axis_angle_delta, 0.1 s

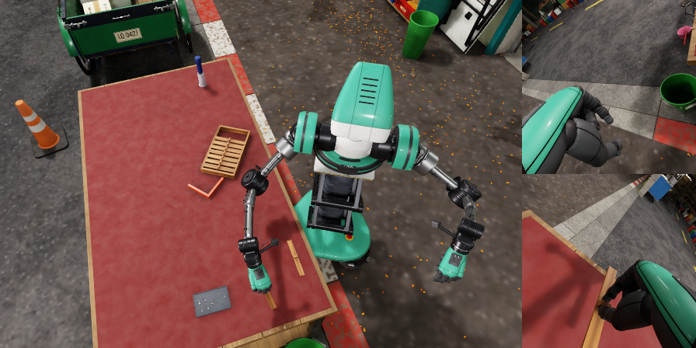R 665 -262 104, 5 4 -100, 82 56 6, 0, tips 15 38 125, 16 56 126, 7 44 65, -10 42 58, -21 41 52. L 541 350 261, 0 -1 -100, -96 26 0, 14, tips 15 -26 124, 15 -67 126, 6 -43 75, -10 -40 66, -21 -39 59. Base. Camera 1111 -159 1579, -55 -13 -83, -20 98 -2

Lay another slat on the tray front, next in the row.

right thumb: 0.1 0.9 -0.3; index: 0.2 -0.9 -0.3; middle: 0.0 0.0 0.0; ring: 0.0 -0.1 0.0; little: 0.0 0.0 0.0
left position: 0.0 0.0 0.0; thumb: 0.0 0.0 0.0; index: 0.0 0.0 -0.1; middle: 0.0 0.0 0.0; ring: 0.0 0.0 -0.1; little: 0.0 0.0 0.0
base: -0.3 -0.1 0.0
